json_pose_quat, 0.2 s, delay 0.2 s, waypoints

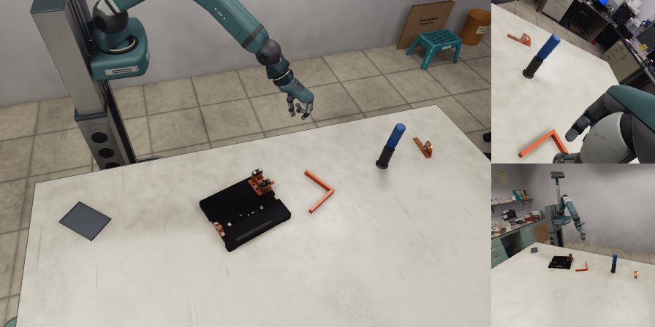R 607 -426 271, 0 0 -100, 77 -63 0, 9, tips 15 30 124, 15 64 125, 7 43 74. Base. Camera 230 -1227 1047, 16 63 -76, 97 -24 0
{"arm": {"position": [0.607, -0.426, 0.271], "rotation": [0.001, -0.904, -0.427, -0.001], "gripper": 0.009, "thumb": [0.015, 0.030, 0.124], "index": [0.015, 0.064, 0.125], "middle": [0.007, 0.043, 0.074]}, "base": [0.000, 0.000, 0.000]}

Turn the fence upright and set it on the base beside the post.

{"arm": {"position": [0.578, -0.461, 0.271], "rotation": [0.001, -0.905, -0.426, 0.000], "gripper": 0.008, "thumb": [0.015, 0.031, 0.124]}, "base": [0.001, 0.000, 0.069]}
